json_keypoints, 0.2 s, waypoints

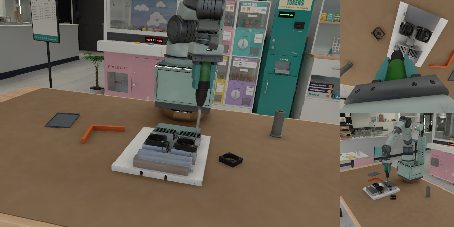R 376 96 239, 0 0 -100, 45 -89 0, 37. Camera 1210 152 428, -93 -17 -33, -20 98 7
{"arm": {"points": [376.2, 95.5, 359.5, 363.6, 121.2, 239.6, 389.3, 70.6, 239.4]}}

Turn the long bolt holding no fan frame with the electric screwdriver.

{"arm": {"points": [377.2, 94.8, 360.4, 374.8, 104.8, 240.4, 379.9, 85.5, 240.4]}}
